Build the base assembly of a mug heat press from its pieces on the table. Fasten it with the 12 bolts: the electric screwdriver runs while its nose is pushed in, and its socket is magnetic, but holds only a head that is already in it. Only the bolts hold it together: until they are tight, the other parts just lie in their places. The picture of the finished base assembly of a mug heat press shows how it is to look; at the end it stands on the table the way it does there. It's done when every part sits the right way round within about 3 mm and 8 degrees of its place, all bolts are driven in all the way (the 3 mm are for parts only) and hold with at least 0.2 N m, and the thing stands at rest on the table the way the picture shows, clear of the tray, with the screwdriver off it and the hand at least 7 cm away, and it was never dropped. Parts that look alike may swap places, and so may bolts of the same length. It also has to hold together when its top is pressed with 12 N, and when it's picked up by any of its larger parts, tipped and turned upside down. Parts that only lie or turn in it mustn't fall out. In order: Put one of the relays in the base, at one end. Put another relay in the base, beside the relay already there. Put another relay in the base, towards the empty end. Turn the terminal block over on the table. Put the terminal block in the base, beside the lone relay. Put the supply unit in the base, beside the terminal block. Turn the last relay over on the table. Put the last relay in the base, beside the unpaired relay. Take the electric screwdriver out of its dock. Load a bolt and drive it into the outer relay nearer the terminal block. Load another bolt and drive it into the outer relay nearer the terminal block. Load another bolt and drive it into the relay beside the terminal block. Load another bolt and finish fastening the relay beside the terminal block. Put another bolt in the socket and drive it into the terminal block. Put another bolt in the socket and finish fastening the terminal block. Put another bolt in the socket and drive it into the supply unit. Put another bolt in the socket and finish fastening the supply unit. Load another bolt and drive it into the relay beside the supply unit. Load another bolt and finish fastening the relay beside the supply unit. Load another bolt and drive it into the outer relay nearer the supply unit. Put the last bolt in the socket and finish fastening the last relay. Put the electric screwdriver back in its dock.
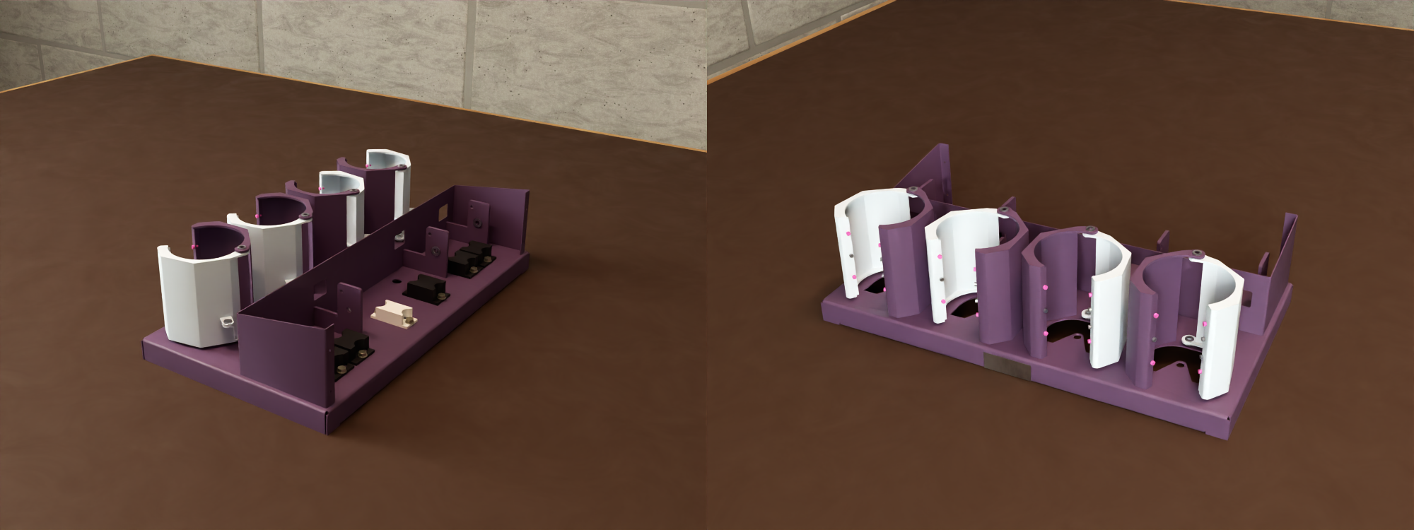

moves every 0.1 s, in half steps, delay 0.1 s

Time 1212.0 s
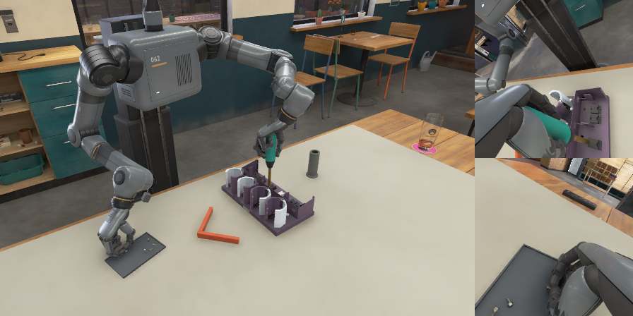C531 R412682419523596487431507428000t517539607i524551609m506544571r487540563e359628512 L526638489509599489597489480028t517474623i526430625m506430624r486457556e541583573

R500494500 Li501513497m499512496
R500488500r500501499 Li501513497m499512496
R498484501 Li501513497m499512496
R500484500 Li501513497m499512496
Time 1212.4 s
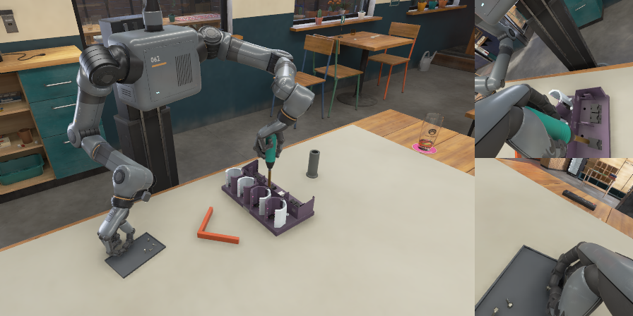C531 R412680419523597487431507428000t517539607i524551609m506544568r487541561e359628512 L526638489509599490597489480028t517474623i526430625m506430624r486457556e541583573

R499486498 Li501513497m499512496
R499492498 Li501513497m499512496
R500496500 Li501513497m499512496
Li501513497m499512496
